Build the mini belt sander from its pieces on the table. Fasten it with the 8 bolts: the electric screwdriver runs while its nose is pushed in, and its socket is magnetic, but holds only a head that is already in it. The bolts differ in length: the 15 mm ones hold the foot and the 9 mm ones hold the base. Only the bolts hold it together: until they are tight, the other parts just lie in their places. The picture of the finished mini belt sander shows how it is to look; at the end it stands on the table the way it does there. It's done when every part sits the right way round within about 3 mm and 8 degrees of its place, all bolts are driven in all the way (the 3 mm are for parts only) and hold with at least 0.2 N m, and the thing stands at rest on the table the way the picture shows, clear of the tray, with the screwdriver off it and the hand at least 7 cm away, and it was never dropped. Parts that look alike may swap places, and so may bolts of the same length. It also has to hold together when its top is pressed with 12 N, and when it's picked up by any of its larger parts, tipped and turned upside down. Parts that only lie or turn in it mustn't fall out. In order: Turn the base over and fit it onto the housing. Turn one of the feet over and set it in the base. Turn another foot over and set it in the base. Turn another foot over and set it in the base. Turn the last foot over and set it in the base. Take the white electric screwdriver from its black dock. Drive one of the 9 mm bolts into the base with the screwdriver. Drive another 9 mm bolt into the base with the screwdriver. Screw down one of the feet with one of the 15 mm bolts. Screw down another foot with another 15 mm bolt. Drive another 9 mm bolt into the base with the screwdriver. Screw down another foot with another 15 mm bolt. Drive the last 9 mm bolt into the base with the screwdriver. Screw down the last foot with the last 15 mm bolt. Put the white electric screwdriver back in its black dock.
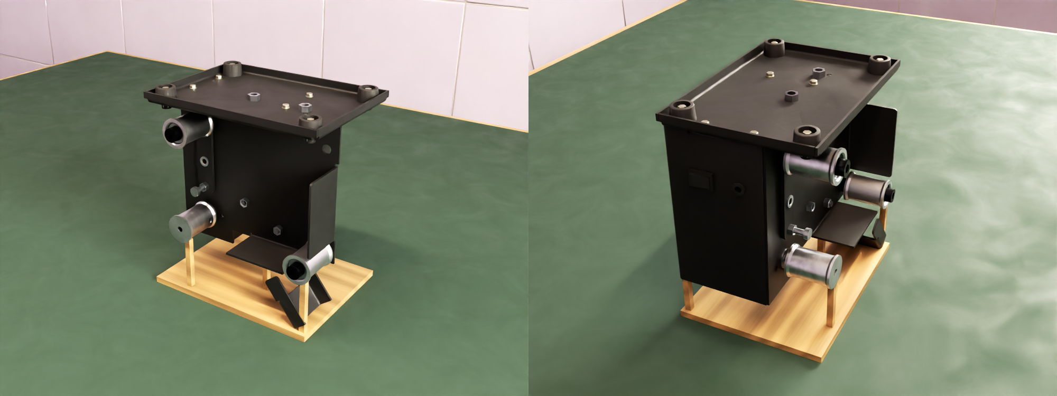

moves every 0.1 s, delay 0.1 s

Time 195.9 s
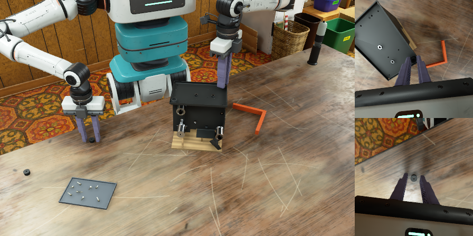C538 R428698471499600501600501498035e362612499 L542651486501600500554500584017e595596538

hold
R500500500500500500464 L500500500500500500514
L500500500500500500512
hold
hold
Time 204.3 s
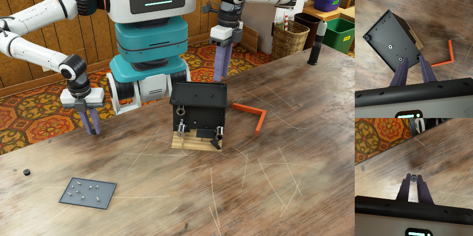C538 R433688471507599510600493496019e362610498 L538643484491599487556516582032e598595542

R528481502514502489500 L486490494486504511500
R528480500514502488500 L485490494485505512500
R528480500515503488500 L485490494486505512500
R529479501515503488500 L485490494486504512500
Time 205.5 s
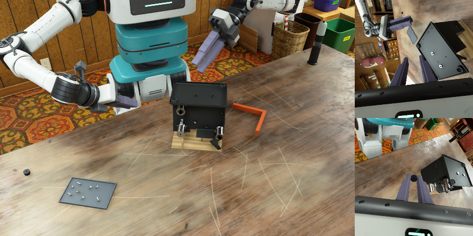C538 R471657472555555563583455467019e381621483 L518628477439551440539586533032e610613571

R526476499514503489500 L486490495488504511500
R526477498514503489500 L486492494490503509500
R527477498514503488500 L487495492492502506500
R527476498514503488500 L488498492495501504500
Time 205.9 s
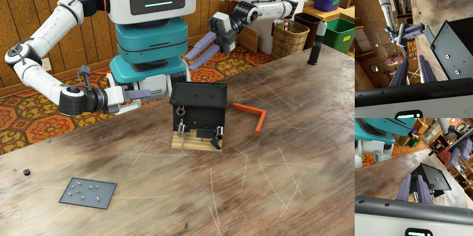C538 R481648472564533569574450455019e387625481 L513624475430532436528595517032e609618573

R527476498514503489500 L489500493497501502500
R526476497514503489500 L493501495
R525476497514502488500 L496501497
R524476497514502488500
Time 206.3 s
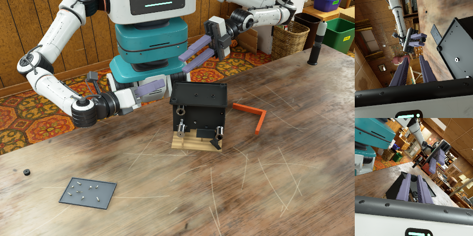C538 R494636471571503571562450440019e397633479 L508624472428526436525596511032e607621568

R523478498513503490500e516511500
R519482498511503491500
R514485498509502493500
R509490498506501495500 L500501500
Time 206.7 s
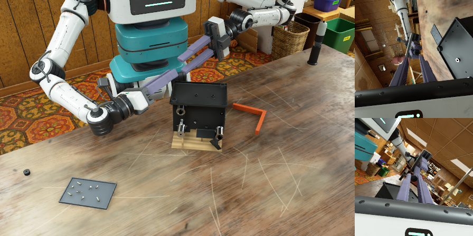C538 R503628470572481567554453430019e403637479 L508624471428526436525596511032e607621568

R506495499503500497500
hold
hold
hold
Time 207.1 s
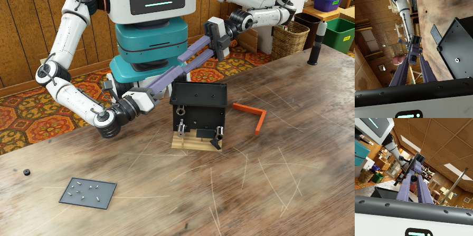C538 R506625469571474565551455427019e406639480 L508624471428526436525596512032e607621568

hold
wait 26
L500500500500500501500
L499500499
L497501498
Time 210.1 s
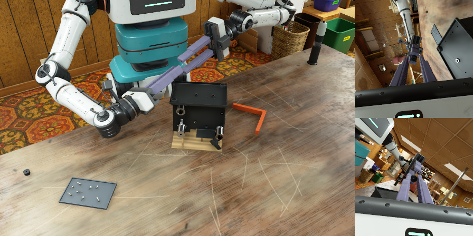C538 R506625469571474565551455427019e406639480 L508624471428526436524596512032e607621568

L496502497500499500500
L496502497
L496501498
L497501498499500501500
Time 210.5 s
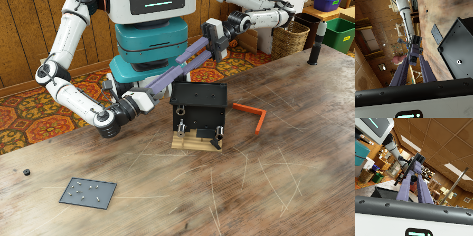C538 R506625469571474565551455427019e406639480 L506625470428526435524596512032e606623566

hold
L500501499
hold
hold
L500500500500500500468
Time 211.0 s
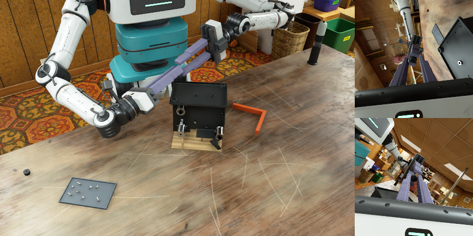C538 R506625469571474565551455427019e406639480 L506625470428524435523597511032e606623566

hold
hold
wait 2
R500499500
hold
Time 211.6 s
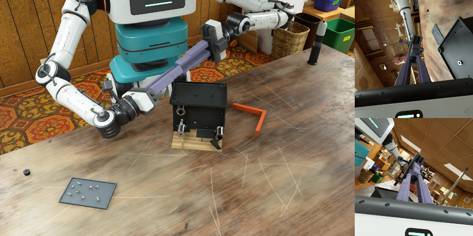C538 R506625469571474565551455427019e406639480 L506625470428524435523597511017e606623566

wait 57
R500500500500500500514
R500500500501500500513
hold
R500499500
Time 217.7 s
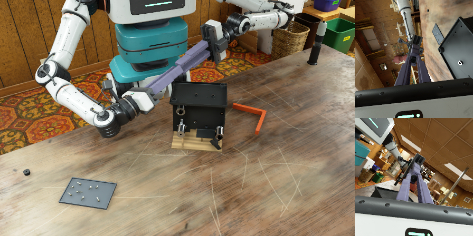C538 R506625469571474565551455427019e406639480 L506625470428524435523597511017e606623566

hold
hold
hold
R499501499 L501499501
R497502498 L502498502
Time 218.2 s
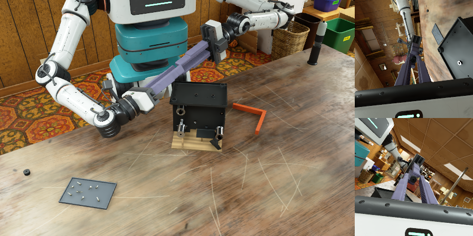C538 R506625469571474565551455427032e406639480 L506625470428524435523597511017e606623566

R494503495499500501500 L505498504501499499500
R490505493499501501504 L508499506
R484508492498501503500 L511500506503500497500
R477512491496501506500 L513502504506499495500
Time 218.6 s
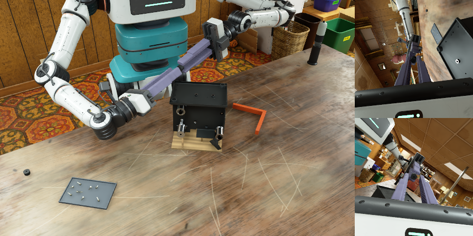C538 R502627467572475565551455427032e403638480 L509625472429526435524596513017e608621570

R471515489493501509500 L513505500509498492500
R468518490492501512500 L513508496512498490500
R466521491491501514500 L514510493513497489500
R464523491490501515500e475480502 L513511492514497488500
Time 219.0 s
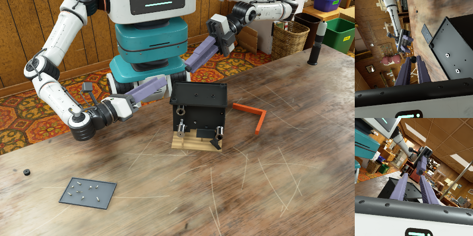C538 R489634462576494565556456430036e394632480 L515627471435545438535589527017e608615565

R463524490490502515500 L514511492514497488500
R461524489490502515500 L514510492514496488500
R461524490490501515500 L514510492514496488500
R461523490489501515500 L514509493514497487500e489478474
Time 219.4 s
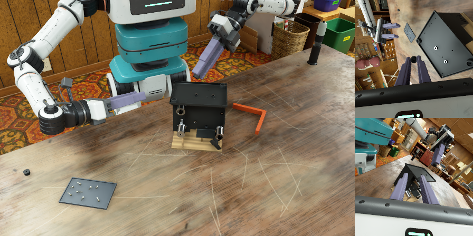C538 R473644458576521562564459435036e384624482 L521632468448567447548574547017e605608554

R461523490489501515500 L515509494514497487500
R460523490490502515500 L514509494514497488500
R460523489490502516500 L514510495514497488500
R460522488490501516500 L515509495514496487500
